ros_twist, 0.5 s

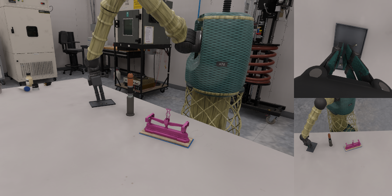R 325 -708 35, -10 15 -98, 84 54 0, 11. Camera 1378 -160 429, -92 -22 -32, -24 97 3

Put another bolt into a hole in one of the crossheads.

twist: {linear: {x: 0.002, y: 0.000, z: -0.017}, angular: {x: 0.00, y: 0.00, z: -0.03}}
gripper: {position: 0.011}
